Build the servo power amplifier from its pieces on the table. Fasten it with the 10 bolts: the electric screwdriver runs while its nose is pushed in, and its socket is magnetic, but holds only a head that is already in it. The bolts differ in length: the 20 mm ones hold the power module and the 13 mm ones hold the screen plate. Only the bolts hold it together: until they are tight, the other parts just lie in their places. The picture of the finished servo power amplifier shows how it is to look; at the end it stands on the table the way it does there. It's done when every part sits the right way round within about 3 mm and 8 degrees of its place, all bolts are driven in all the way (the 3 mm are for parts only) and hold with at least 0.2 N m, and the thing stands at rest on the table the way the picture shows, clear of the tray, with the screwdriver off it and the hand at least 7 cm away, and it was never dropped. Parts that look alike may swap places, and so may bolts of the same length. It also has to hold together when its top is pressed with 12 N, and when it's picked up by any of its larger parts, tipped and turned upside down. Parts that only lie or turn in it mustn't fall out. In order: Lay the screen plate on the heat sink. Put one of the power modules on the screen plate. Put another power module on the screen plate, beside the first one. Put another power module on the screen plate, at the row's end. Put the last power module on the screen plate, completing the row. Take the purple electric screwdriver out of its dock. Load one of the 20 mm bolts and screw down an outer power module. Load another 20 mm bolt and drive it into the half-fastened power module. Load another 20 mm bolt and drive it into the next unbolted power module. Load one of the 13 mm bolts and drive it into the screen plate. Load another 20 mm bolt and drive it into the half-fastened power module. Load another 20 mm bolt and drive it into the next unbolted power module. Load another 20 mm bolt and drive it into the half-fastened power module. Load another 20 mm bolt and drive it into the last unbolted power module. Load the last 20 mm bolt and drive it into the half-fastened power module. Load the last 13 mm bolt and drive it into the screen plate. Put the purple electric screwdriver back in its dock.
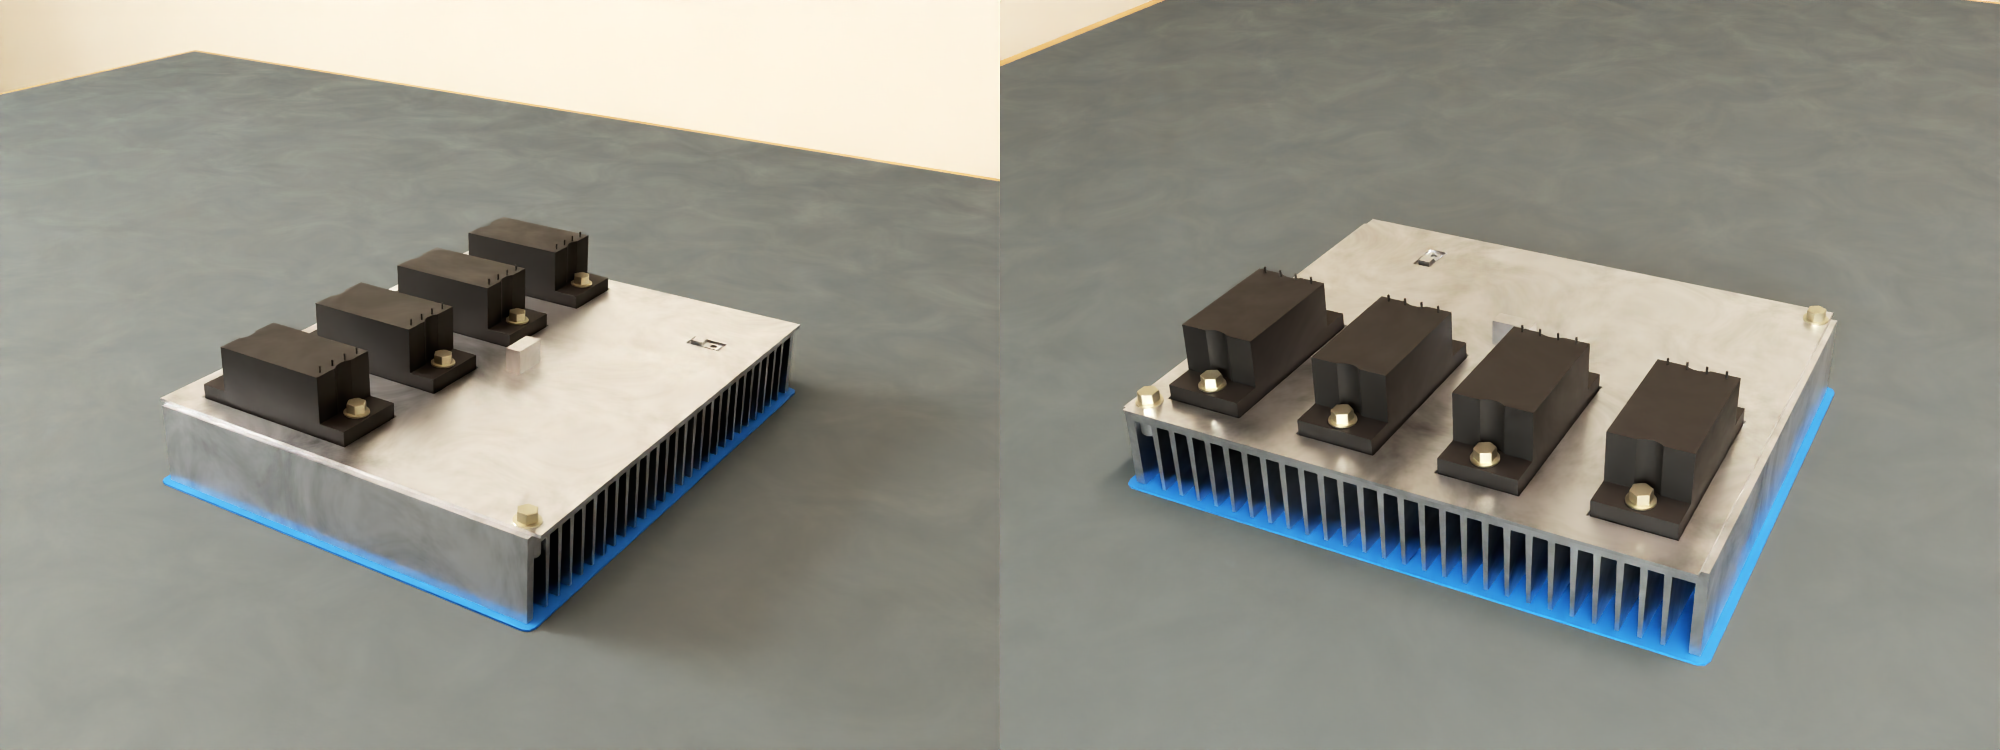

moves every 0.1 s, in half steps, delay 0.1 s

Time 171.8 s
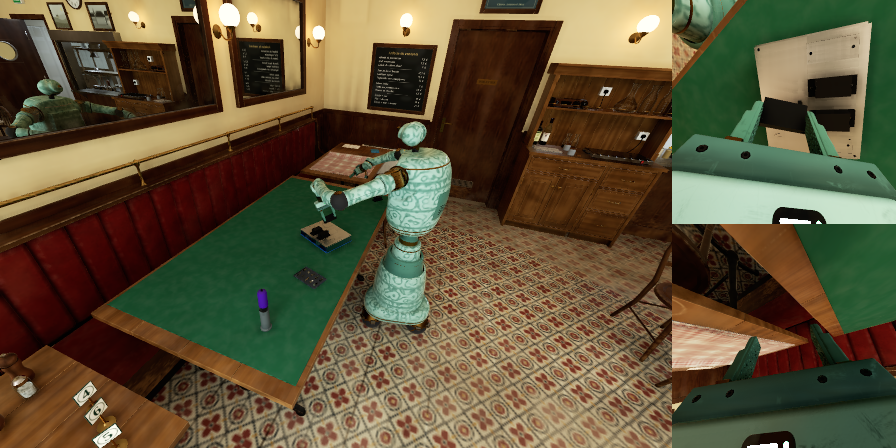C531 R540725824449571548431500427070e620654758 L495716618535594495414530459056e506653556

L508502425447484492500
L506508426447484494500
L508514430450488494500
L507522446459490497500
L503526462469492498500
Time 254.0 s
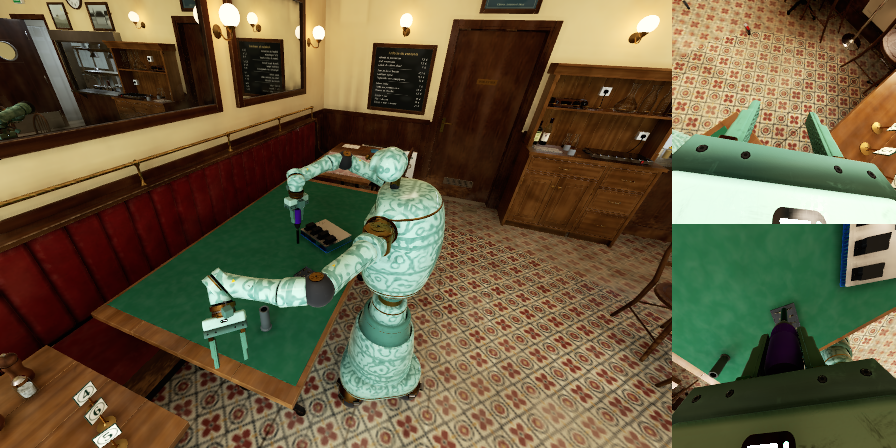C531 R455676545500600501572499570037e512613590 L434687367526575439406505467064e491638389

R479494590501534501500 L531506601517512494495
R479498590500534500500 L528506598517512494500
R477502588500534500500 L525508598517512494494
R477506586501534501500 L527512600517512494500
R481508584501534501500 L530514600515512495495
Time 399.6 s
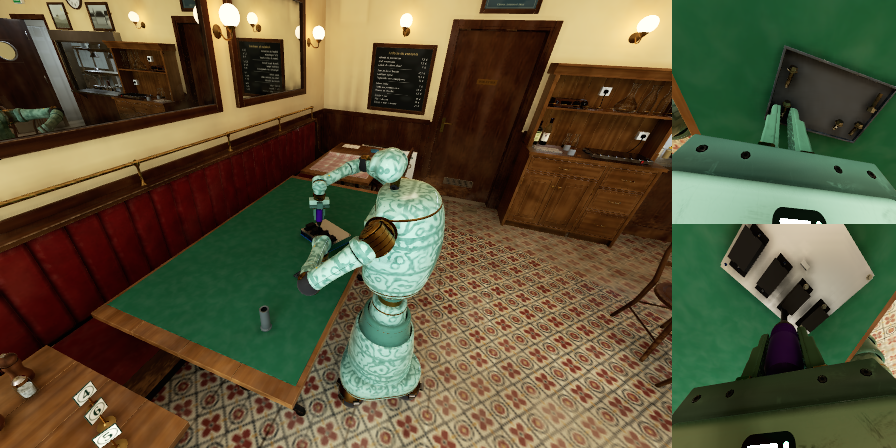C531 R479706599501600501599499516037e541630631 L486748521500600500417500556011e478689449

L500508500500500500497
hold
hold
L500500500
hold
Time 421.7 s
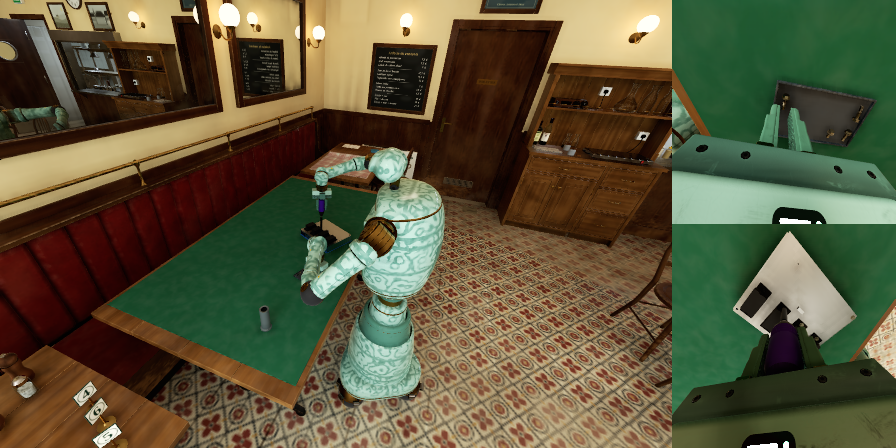C531 R481703622501600500599499515037e550629636 L482744512500600500425500566013e482692440

R501506499 L500506497500500500503
R501506499 L501506499
R500510500 L500506500500500500496
R500512500 L500506500
L500506500
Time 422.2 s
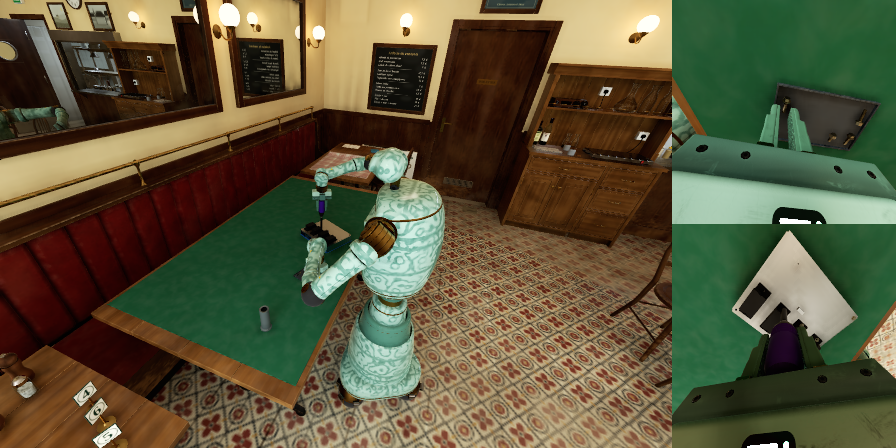C531 R481704622501600500599499515037e550630635 L482746512500600500425500566012e483693439

R501508499 L500506500
L500506500
R503508500499500501500 L501506501
L500502503500500500496
L496500504
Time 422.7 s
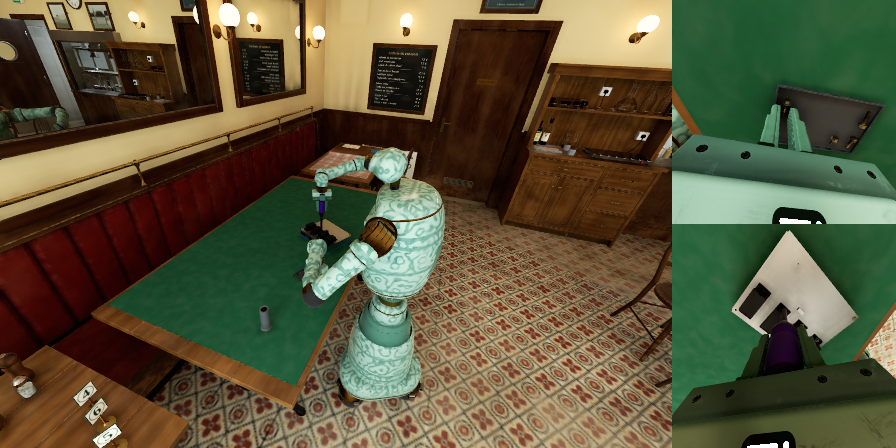C531 R482704622501600501599499515037e550630635 L482748512500600500425500566012e484694439

R501508501 L493500504
L493500504
R500508500
hold
R501508499 L500500500500500500506
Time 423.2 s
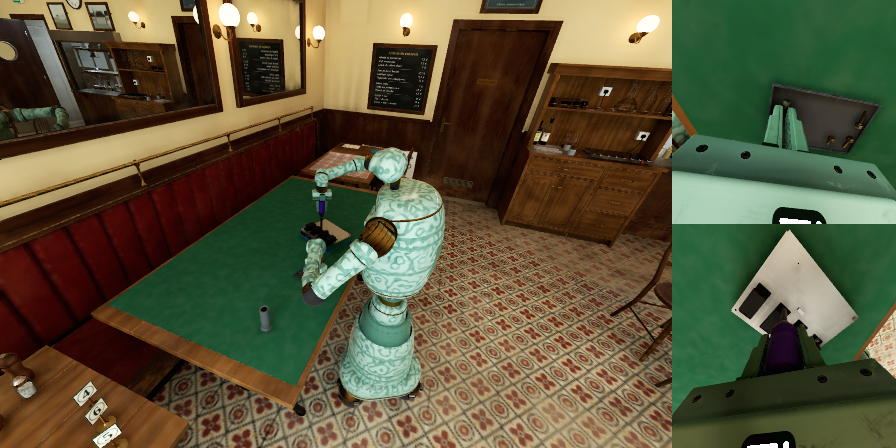C531 R482704622501600500599499515037e550630636 L481748513500600500425500566006e484694440

R503508500
R501508501
R501508501
L500502500
L500506500
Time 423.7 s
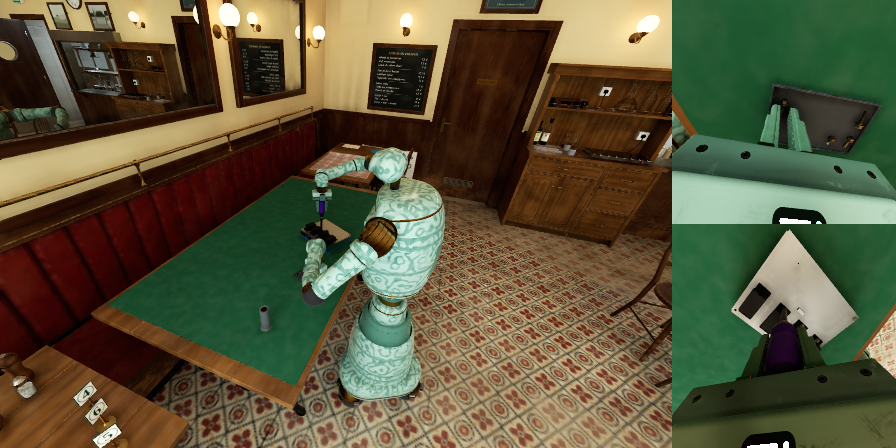C531 R482705622501600500599499515037e550630636 L481748513500600500425500566012e484694440

hold
L500502500
L500500500500500500496
R500508500
hold
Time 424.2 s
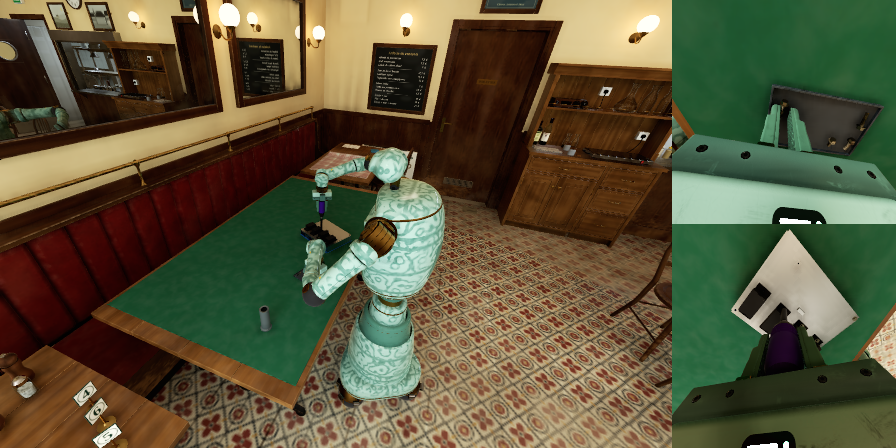C531 R482705622501600500599499515037e550630636 L481749513500600500425500566012e484694440

L500500500500500500505
hold
hold
hold
hold
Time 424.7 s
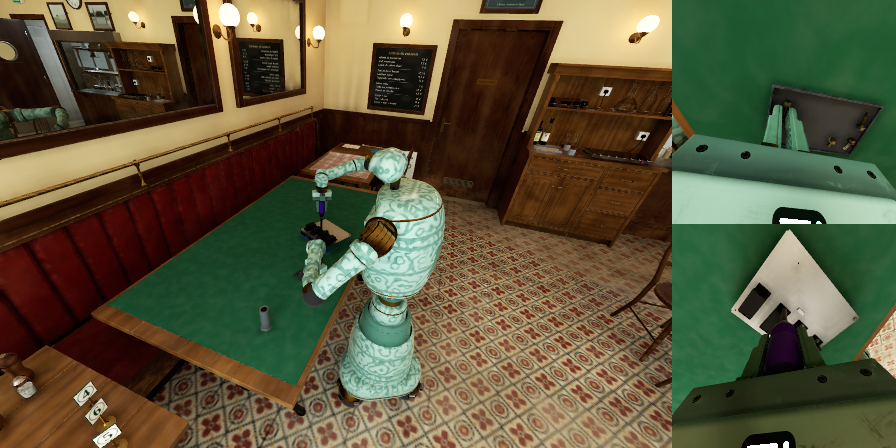C531 R482705622501600500599499515037e550630635 L481749513500600500425500566007e484694440

hold
L499500499
L497500497
L496500496
L497498497
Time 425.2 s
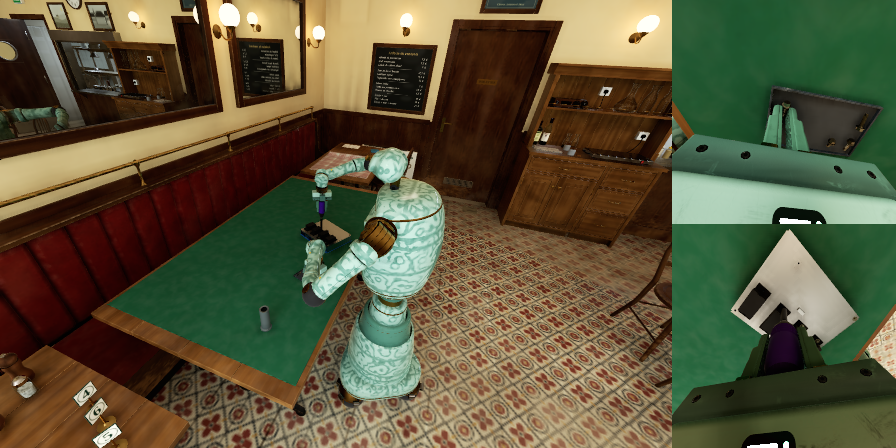C531 R482705622501600500599499515037e550630635 L480749512500600500425500566007e484694440

R500506500
hold
hold
L500500500500500500493
R500506497
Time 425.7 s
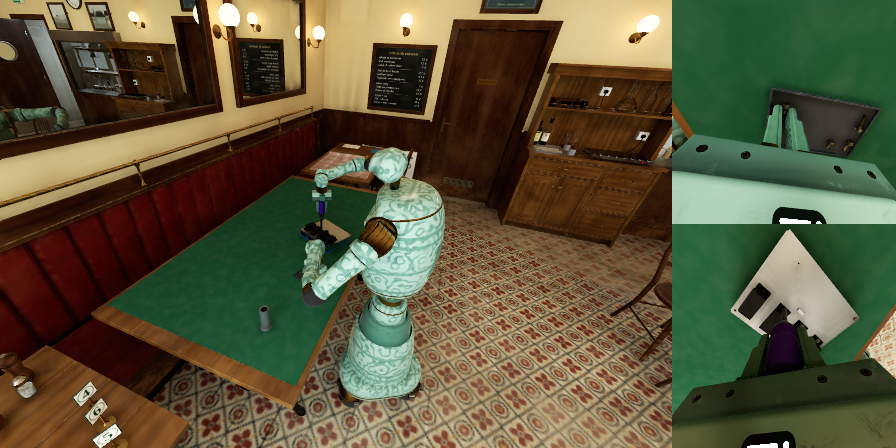C531 R482705622501600500599499515037e550631635 L480749512500600500425500566006e484694440

hold
hold
R500506500
hold
hold
R499508499
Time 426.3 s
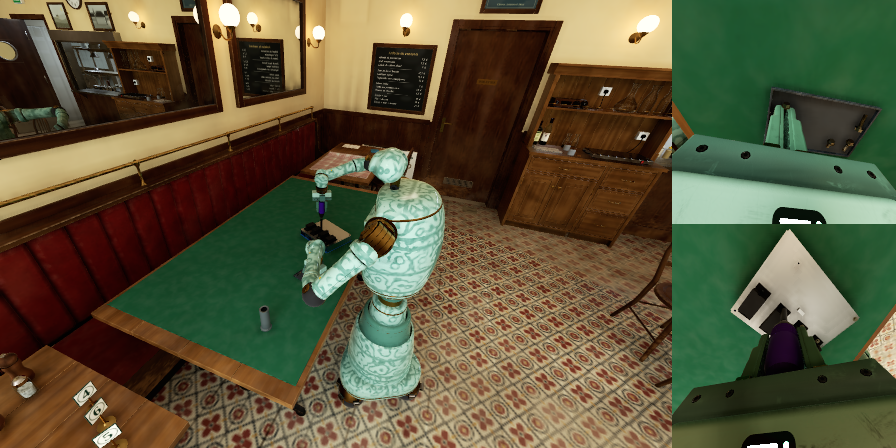C531 R482705622501600501599499515037e550631635 L480749512500600500425500566004e484694440

hold
R500508500
R499508501
hold
R499506499
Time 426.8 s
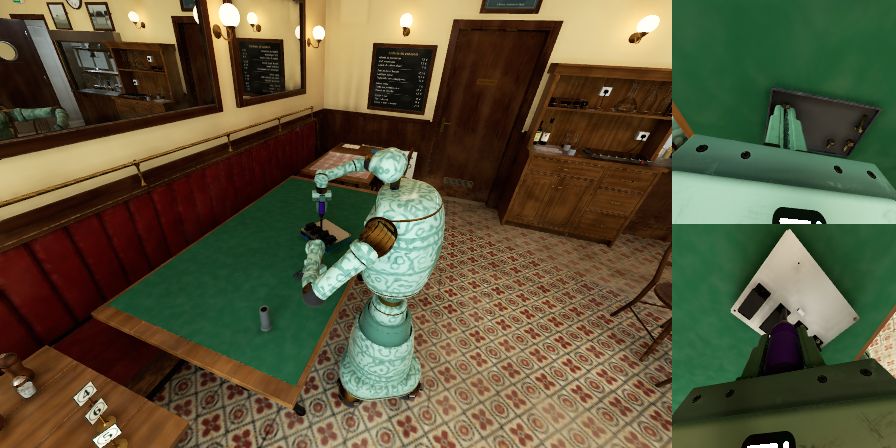C531 R482706622501600500599499515037e549631635 L480749512500600500425500566004e484694440

hold
hold
hold
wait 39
R500506497
R499502499 L500496500
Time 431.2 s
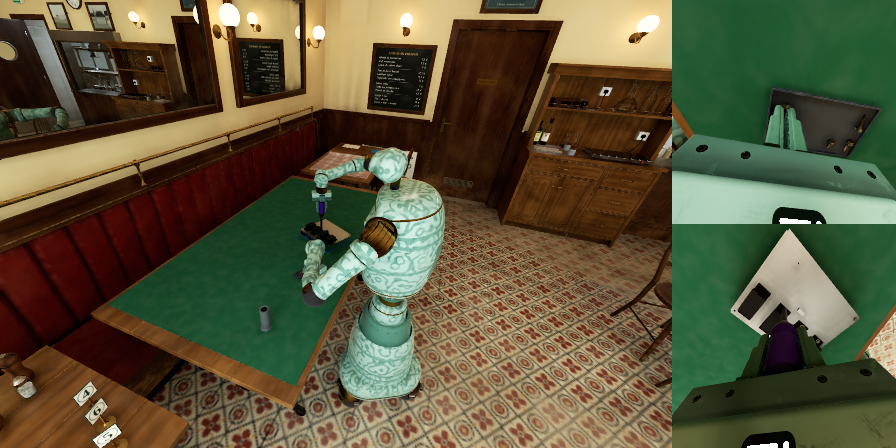C531 R481706622501600501599498515037e549631635 L480749512500600500425500566004e484694440

R499494499 L500488500e501502499
R499480499 L499478501500502503500
R497468494 L497472506500504508500
R491448483 L490466510500510517500
R485442469 L485464516502516524500
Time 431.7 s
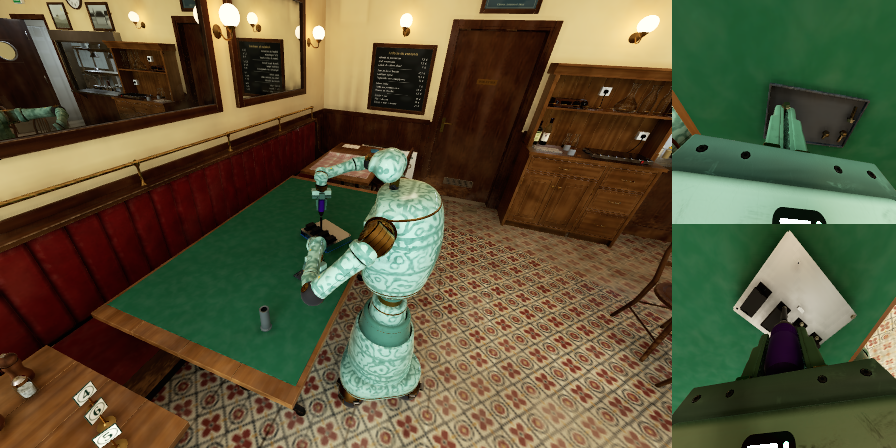C531 R481701622502600501599498515037e550629635 L479744513496600501426496568004e483693440

R472446448 L475468526500522533500
R466454434 L467472535497526541500
R462466418 L462476541497528547500
R459476406 L460480542496528548500
R459486406 L459484541492528550500
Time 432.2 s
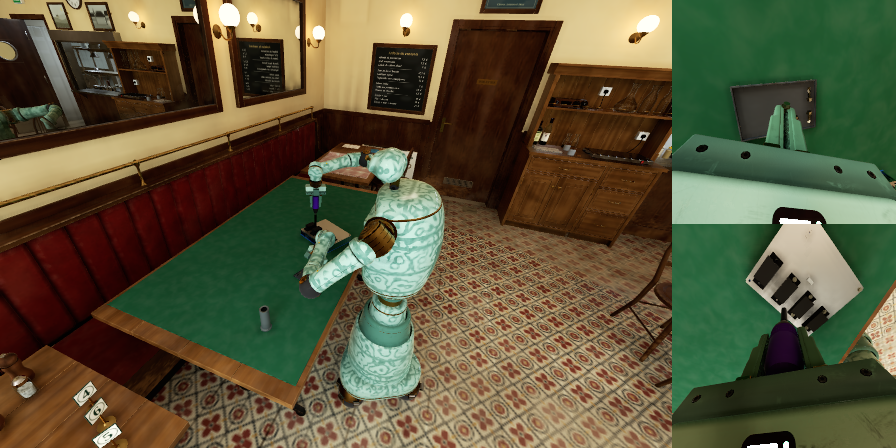C531 R472689604501600500599499515037e541623630 L470736522462592504449475582004e480691448

R458494411 L460486542489528550500
R456498412 L462486544487526548500
R458500411 L463486542486522550500
R459502412 L463488542483520550500
R457500415 L464490541482520549500
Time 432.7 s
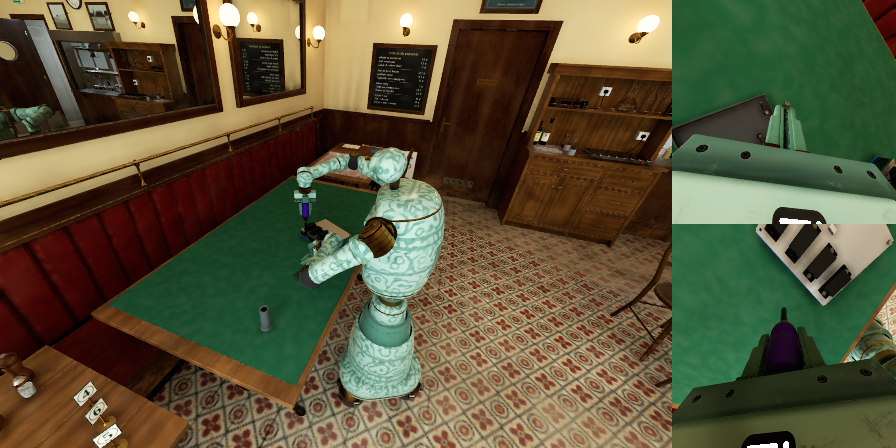C531 R460689580501600500599499515037e524623616 L459732534425566507484471594004e479690460

R454500412 L464494541480518550500
R455504411 L466498542479516549500
R464504419 L469500539477512547500
R471504434 L473498535479510546500
R482502455 L480498527483508539500
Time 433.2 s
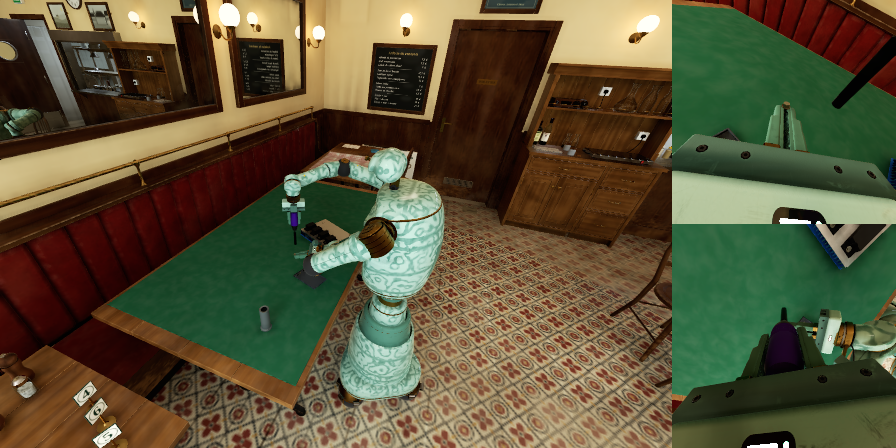C531 R449690557501600500599499515037e511625596 L450731545404527510507489599004e481687475

R488500472 L484496520487506529500
R494498486 L492496512491502516500
L497494506496500507500
hold
hold
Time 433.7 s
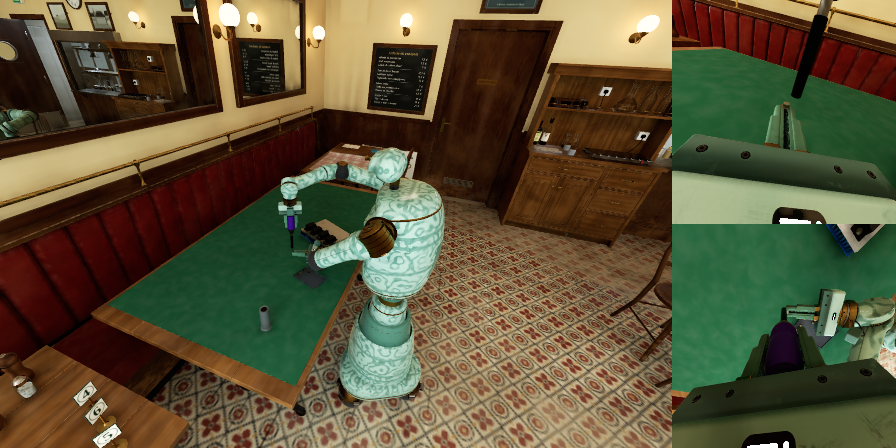C531 R446691551501600500599499515037e508626589 L447730549401510511511500599004e485687483

hold
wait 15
L500498500
L497494509
L495488517
L496486513e496486513
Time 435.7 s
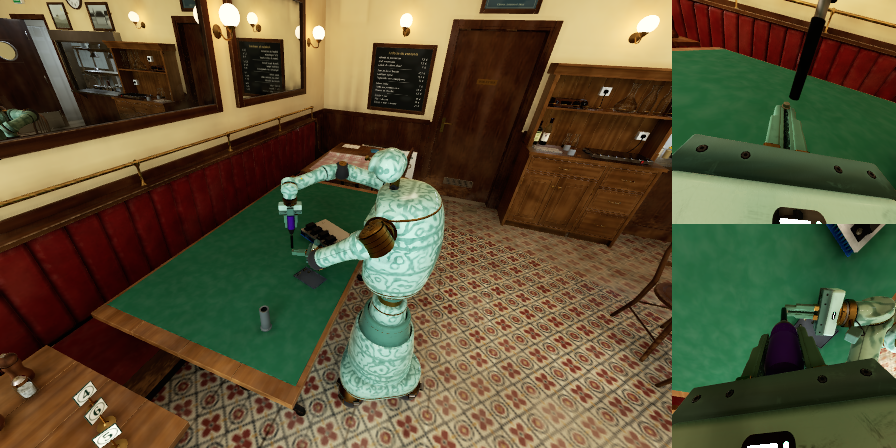C531 R446691551501600500599499515037e508626589 L446729550401510511511500599004e485687484

L499488504
L500488500
L500488500
L500488500
L501488501
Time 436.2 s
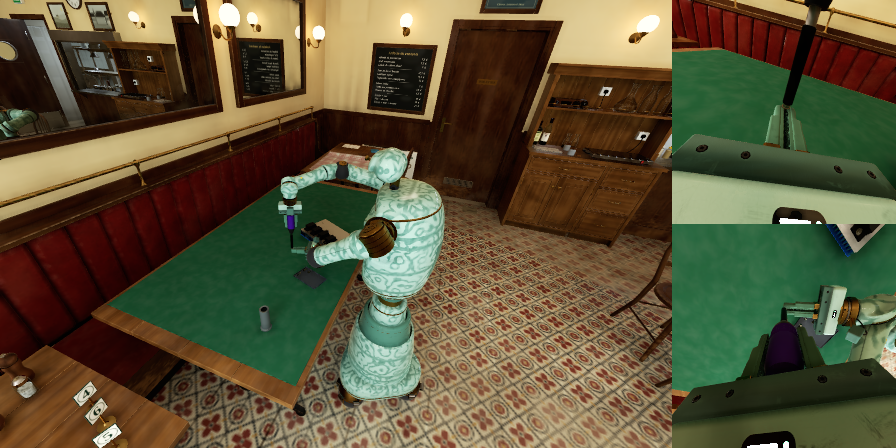C531 R446690551500600500599499515037e508626589 L445727552401511511511500599004e484685485

L500488503
L499486501
hold
hold
hold
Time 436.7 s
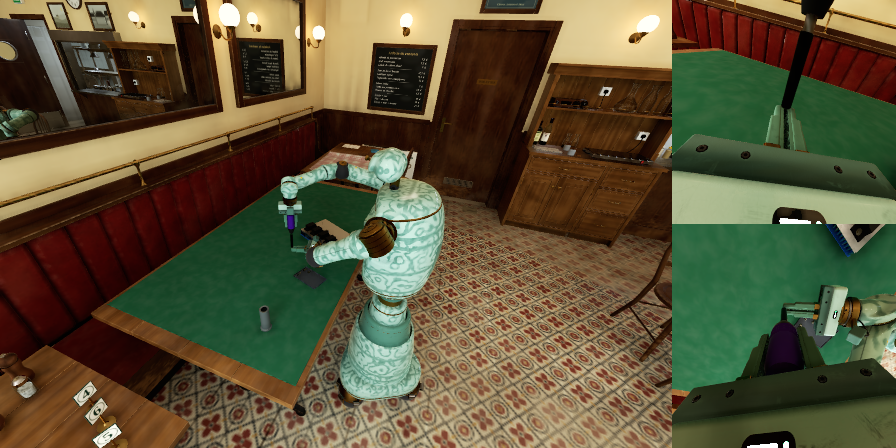C531 R446690551500600500599500516037e508626589 L445725552401511511511500599003e483684485

hold
hold
L503496500499500501500
hold
hold
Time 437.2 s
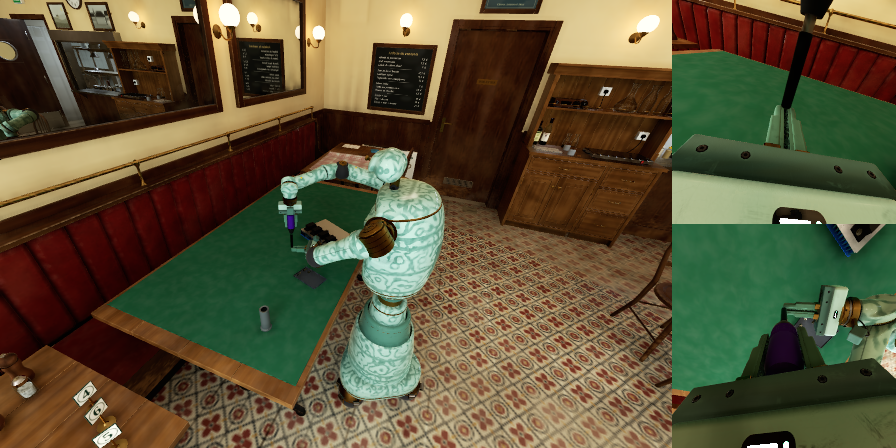C531 R446690551500600500599500515037e508626589 L445725552401511511511500599003e484684485

L500494500
hold
hold
hold
hold
R503506500
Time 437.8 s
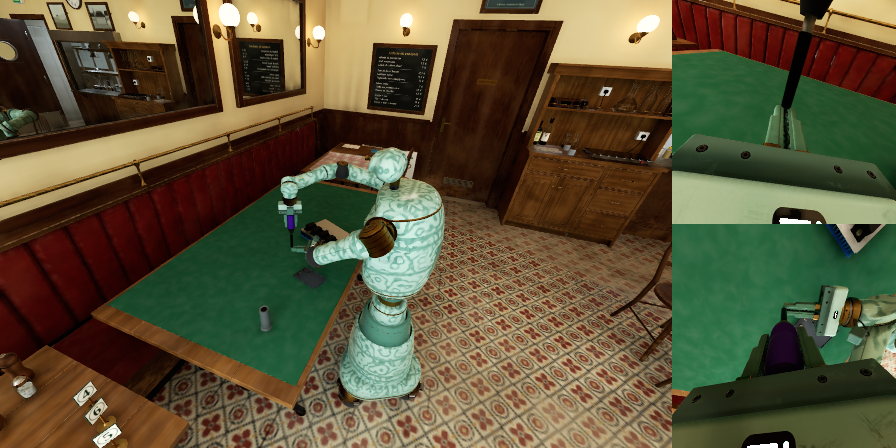C531 R446690551500600500599500516037e508626589 L445725552401511511512500599004e483684485

R503504500
hold
hold
L501498499500500503517
hold
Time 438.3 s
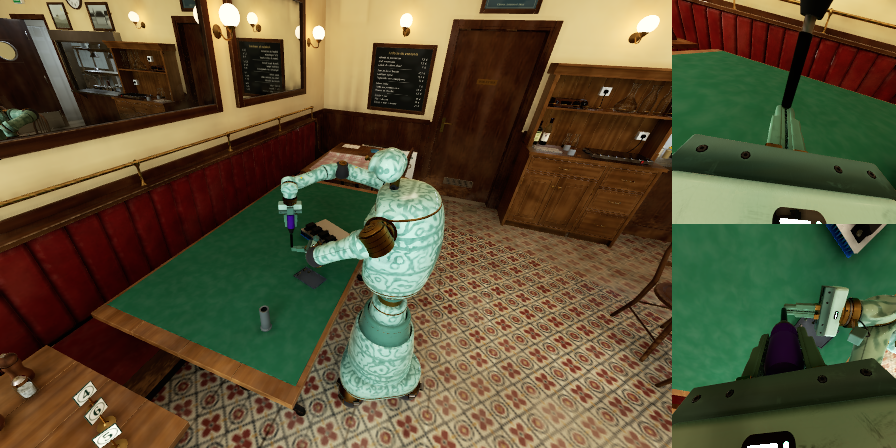C531 R446690551500600500599500516037e508626589 L445725552401511511512500599000e483684485

L500496500
hold
R501496499 L504500498
L510502498
L514504497
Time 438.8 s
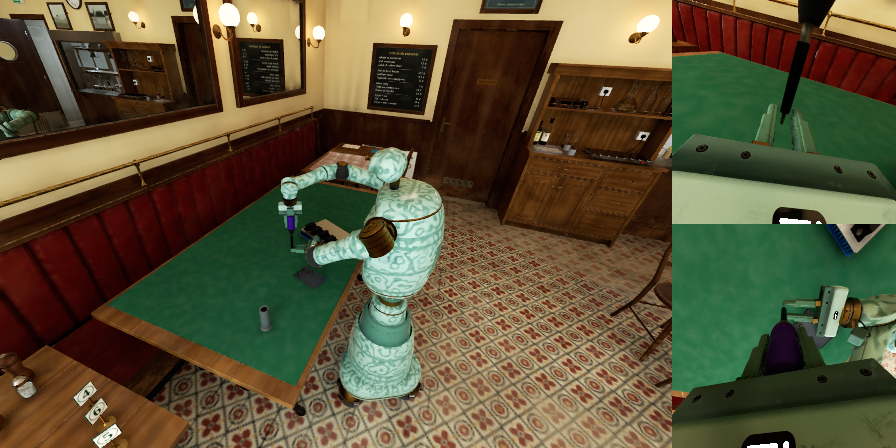C531 R446691552501600500599499515037e508626589 L445724552401509512512500599020e484684485

L523506497501500499500
R503496503 L530506495503500497500
R506496511 L532504495510498495500
R511496527 L529504492518496492500
R518496550 L520502491528496488500
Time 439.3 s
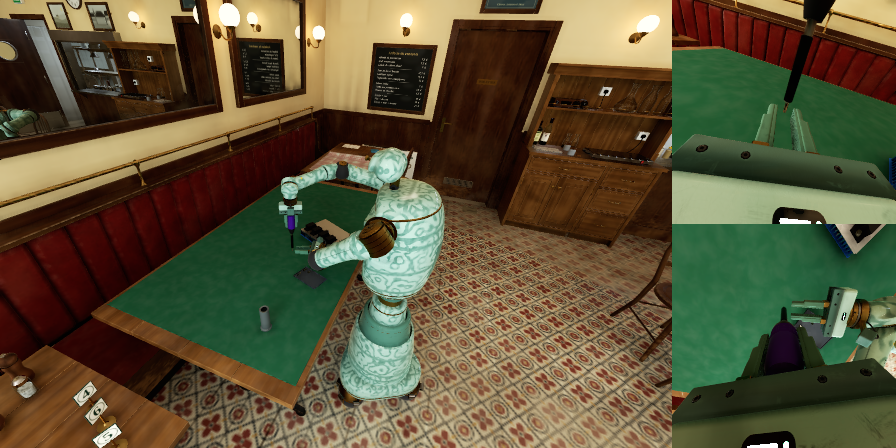C531 R447691552501600500599499516037e508626590 L451726551401511511511497599020e486688483

R526494569 L510498490538494483500
R531488587 L504498490545490479500e494506478
R535484597 L503500489549488475500
R541484599 L501498490550486476500
R544486599 L498500487549484477495
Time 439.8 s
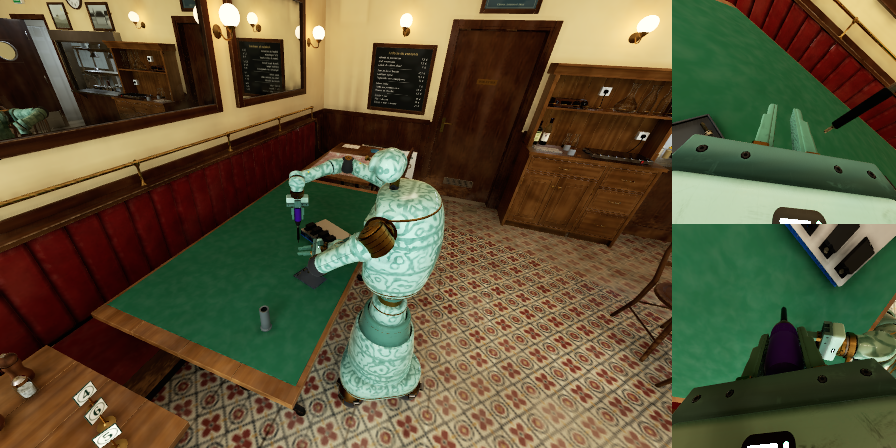C531 R454689573500600500599500515037e517624607 L454726548404525511500460592020e486691477

R543490601 L498500487549482477500
R538494599 L500500489547482476500e502510477
R538502594 L498502487547480476500
R536510581 L498502487546478477500
R526522563 L501504487545476476500
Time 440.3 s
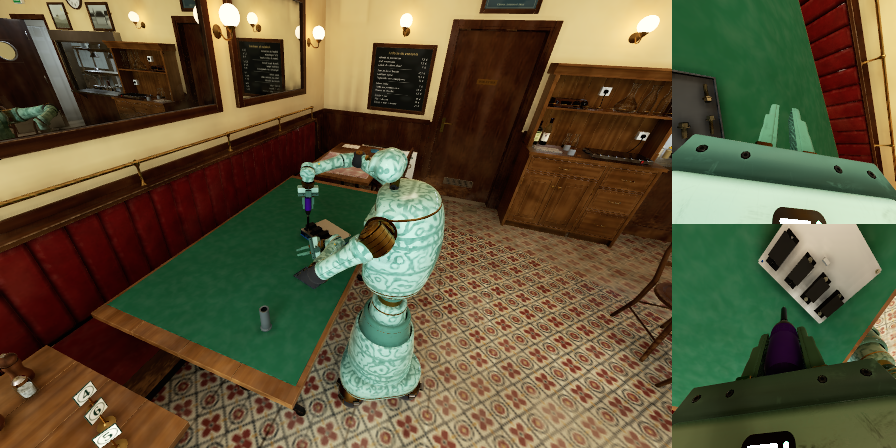C531 R465688600500600500599500515037e533622623 L454727545410542510473426562015e487694470

R517528546 L501502487545474476500e512514484
R509530528 L498502487542472476500
R503526511 L498502487540470478500
R503518503 L500502489540468478500
R503508497 L500504489540466478500
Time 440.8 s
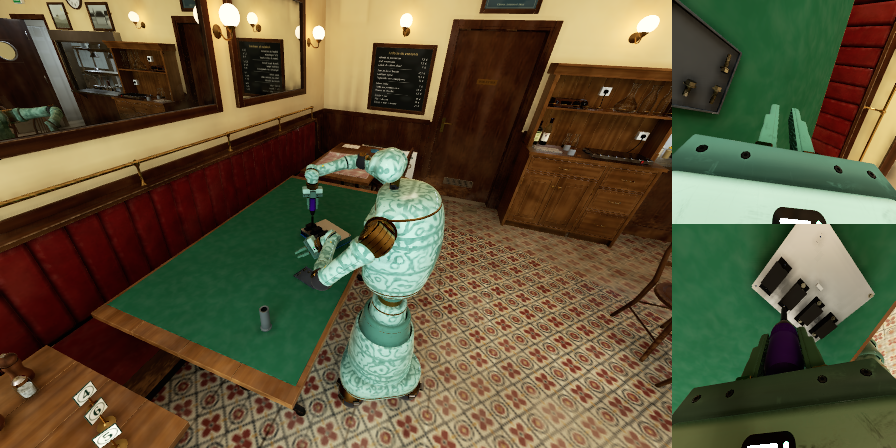C531 R469696611501600500599499515037e538626628 L453728542419558509444419517015e491699465

R503502497 L500504489539466479500e520516494
L501502487538466478500
L501502484536464476500
L501500484535460478500
L501502487533460479500
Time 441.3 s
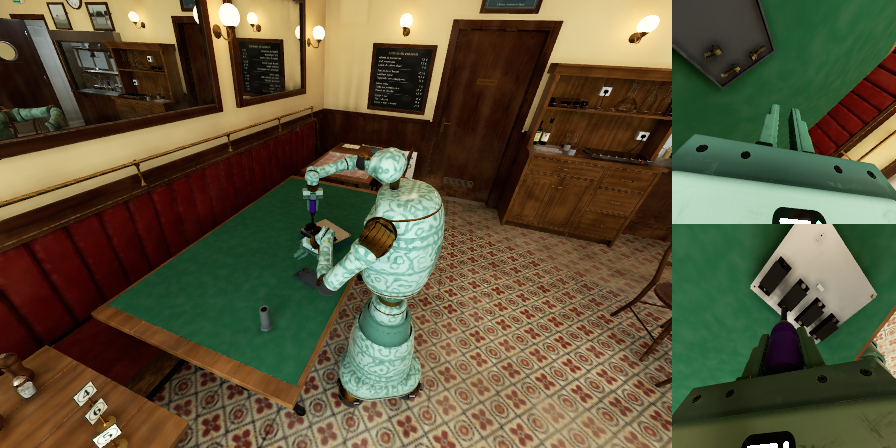C531 R469698611501600500599499515037e538627628 L453729538431572508430436468015e497704464

L501504487532458478500e529512510
L502504486529458478500
L502504486528456479500
L502504486528454479500
L503502489525454479500
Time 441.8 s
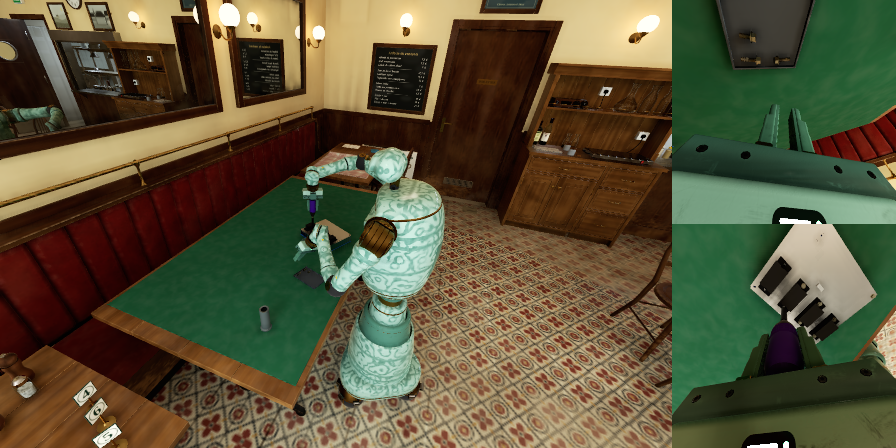C531 R469697611501600500599499515037e538627628 L453731535445583505442466426015e507708467

L503502489522454480500
L503504489522452480500e528500532
L501504487519452480500
L502504486519450480500e516496529
L504504487516450480500e500494517
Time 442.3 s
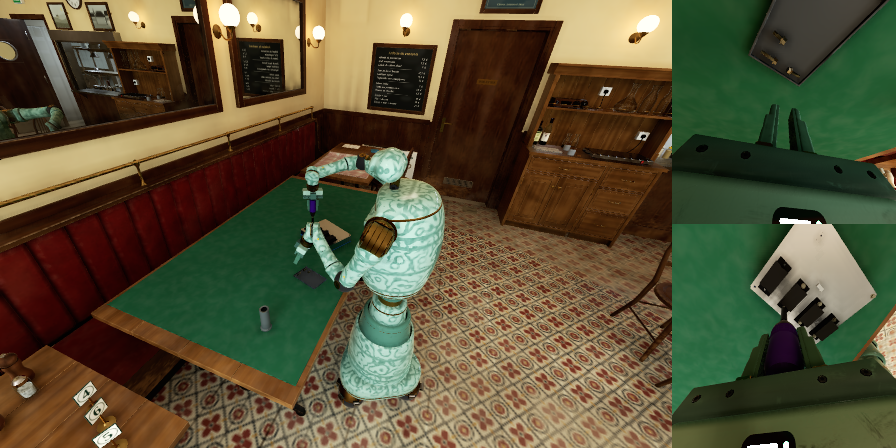C531 R469697611501600500599499515037e538627628 L454732531461592503477494403015e515709476

L504502487514450480500e488492510
L503502489514448480500e486492509
L504504490512448481500e486494509
L504504490509448481500e485492508
L503504489508448480500e485490508
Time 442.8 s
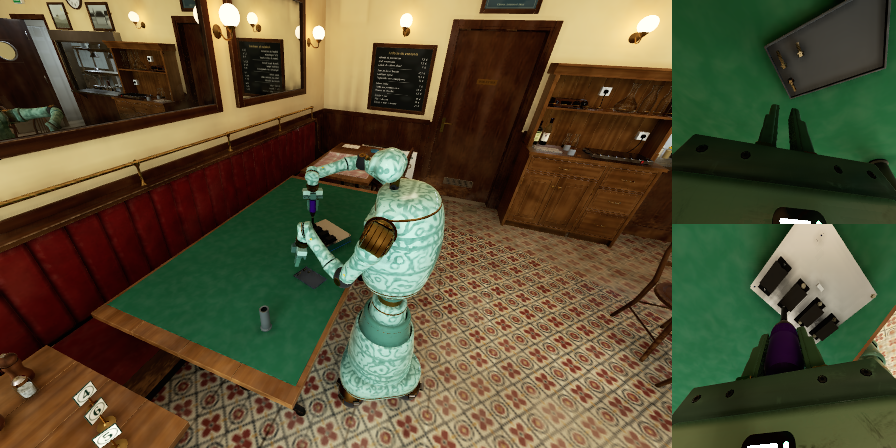C531 R469698611501600500599499515037e538627628 L455733528478598502527508404015e513707480

L504506490505448480500e489490514
L504508490504448482500e490492513
L504514493501454484500e490494507
L503516494501464487500
L501518496500476492500
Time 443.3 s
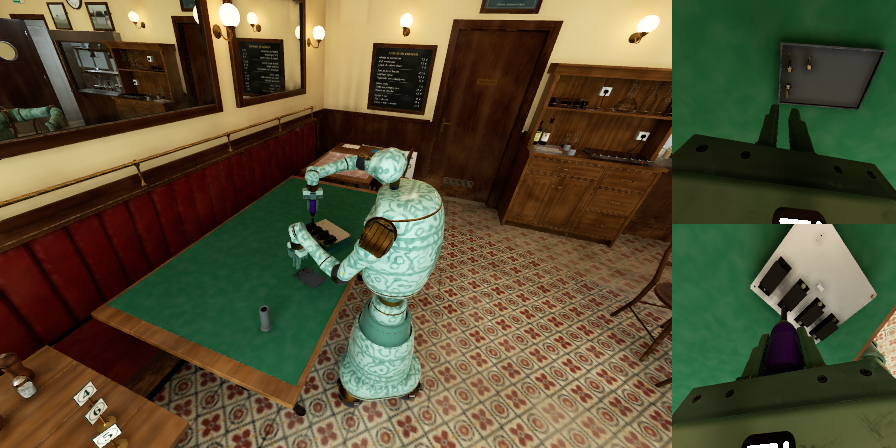C531 R469698611501600500599499515037e538627628 L456736526495600500569503428015e510705482

L501518499501486496500
L501516499501494499500
L501510496
hold
hold
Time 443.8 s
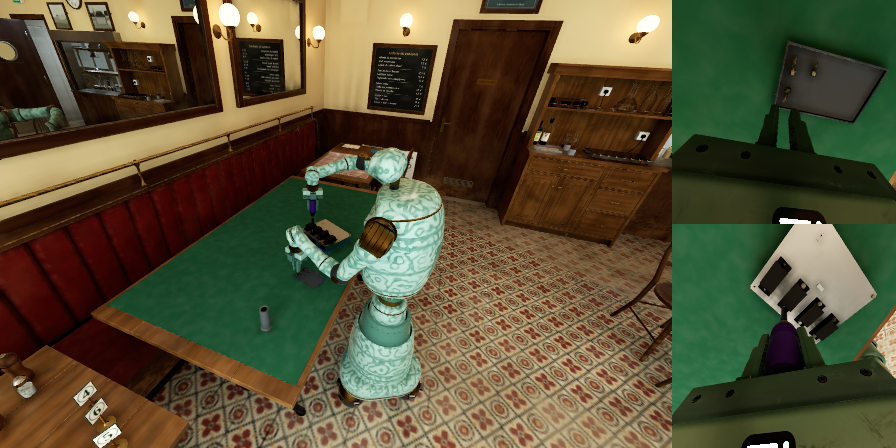C531 R469697611501600500599499515037e538627628 L456741525500600500578500437015e510705482

hold
L500500500
hold
hold
L501498499
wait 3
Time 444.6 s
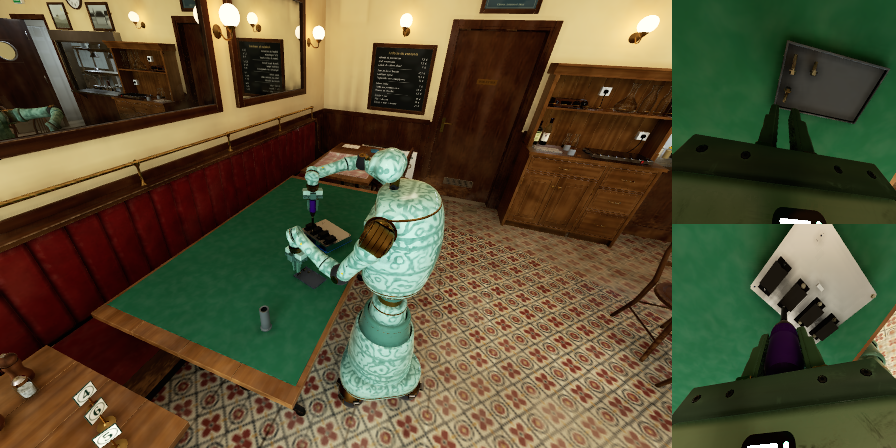C531 R469697611501600500599499515037e538627628 L456741525500600500578500437015e510705482

hold
hold
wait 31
R500498497 L501500499
R500500497 L501502501500502500503
R500502497 L501506501
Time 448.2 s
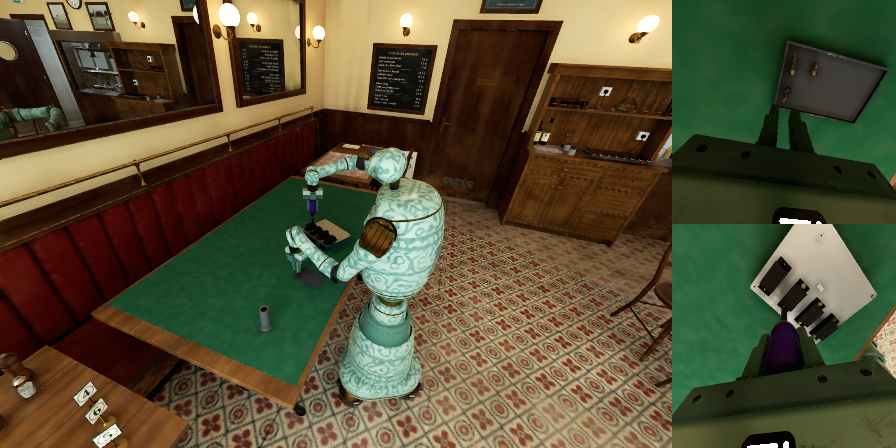C531 R469698610501600500599499515037e538627628 L456741525500600500578500437015e510705481

R501502499 L503508503500502500497
R500504500 L504506501500502500500
R500504500 L504504501500502500500
R501504499 L503506503500504500500
R503506500 L502506504
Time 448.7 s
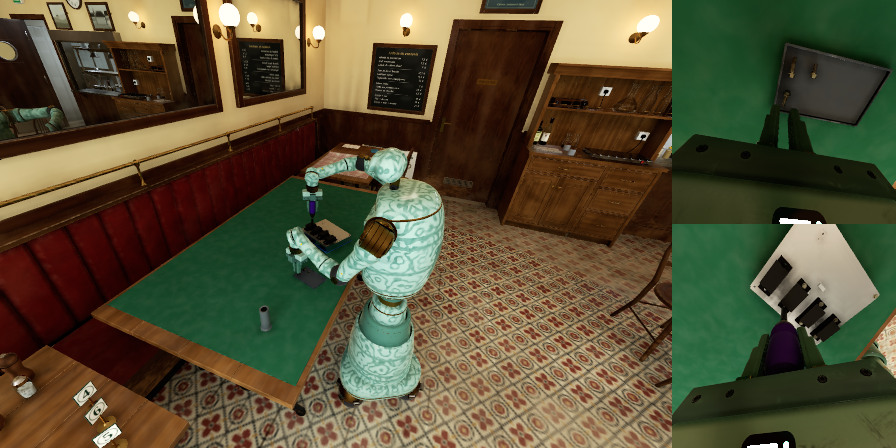C531 R469699610501600500599499515037e537628628 L456743526500600500576500436013e510705481

R503506500 L503504503500502500500
R501506499 L501506501500502500500
R501506499 L503508503500502500503
R503506497 L503506503
R501506499 L503506500500502500500
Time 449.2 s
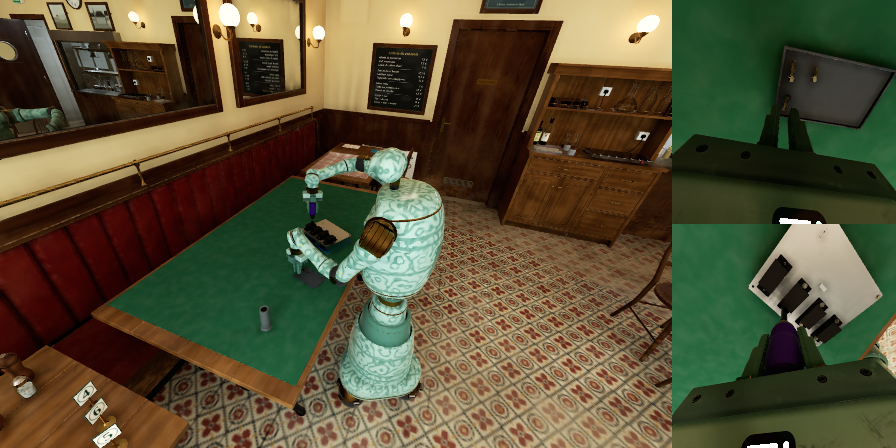C531 R469702610501600500599499515037e537629628 L457745527500600499575499434014e509705480

R501506499 L501506499500502500496
R501506499 L501506499
R501506499 L501506499
R500510500 L501508499
R500512500 L500508500
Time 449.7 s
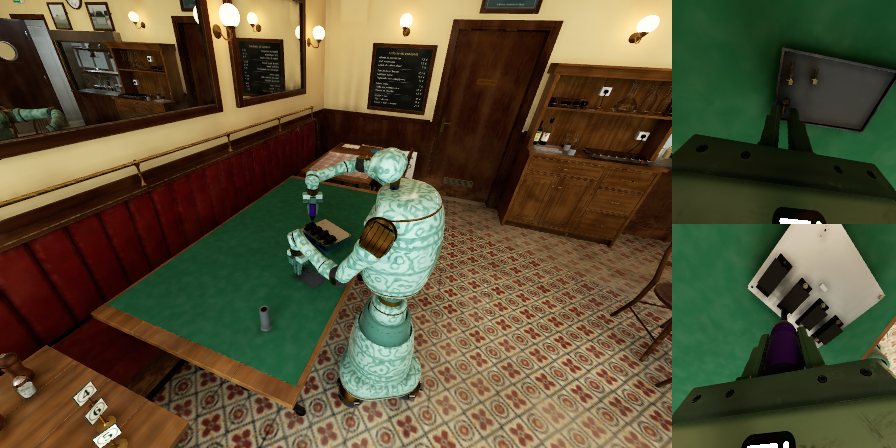C531 R469703610500600501599499515037e537630628 L457747527500600499574499433012e509705479

L499506499
L499502499501500501496
R500508500 L503500497
R501510501 L504498496
L505500494
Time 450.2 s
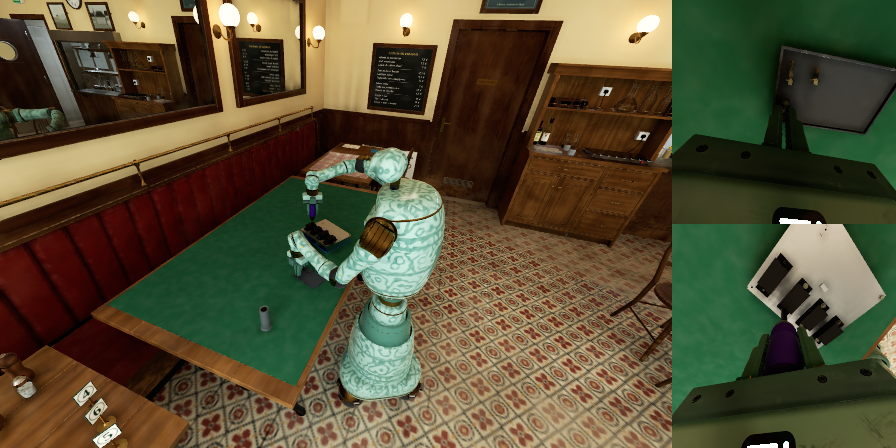C531 R469704610501600500599499515037e536631628 L457748527500600500574500433006e509706478

L505502494
hold
L500500500499500499505
L500500500
L500500500e496500493
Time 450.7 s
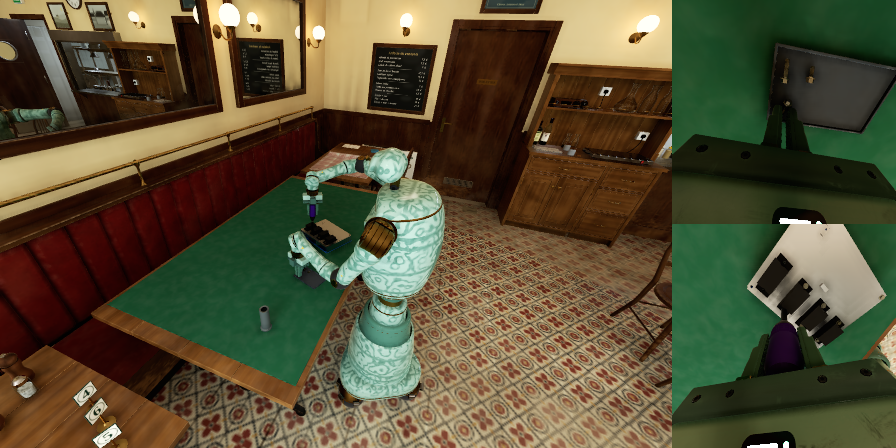C531 R469705610501600500599499515037e537631628 L458748526500600500574500433011e510707477

hold
hold
L500504500
R500508500 L500506500
L500504500
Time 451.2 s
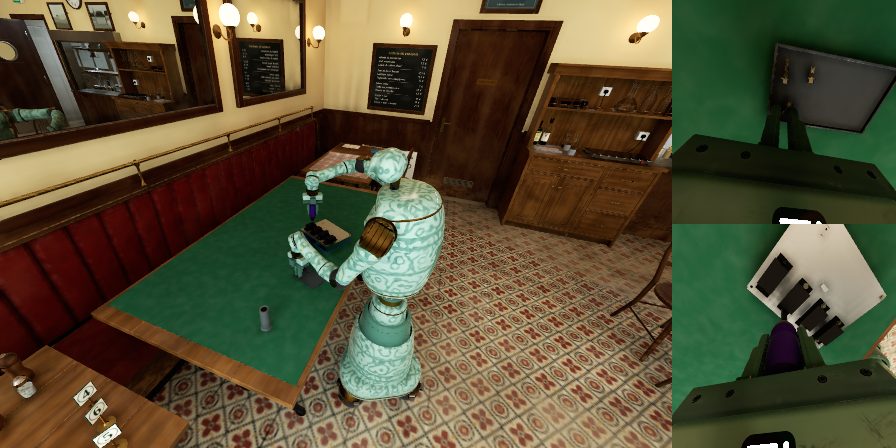C531 R469705610501600500599499515037e536631628 L458749525500600499574500433011e509707476

hold
hold
L501500501501500501497
hold
R501508501
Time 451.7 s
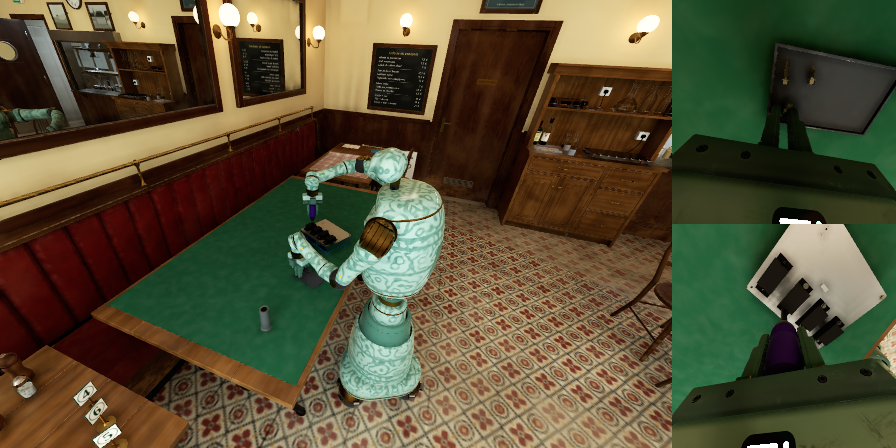C531 R469705610501600500599499515037e536631628 L458749526500600500574500433010e509707476

hold
hold
L501498501
L503500503
L504500504
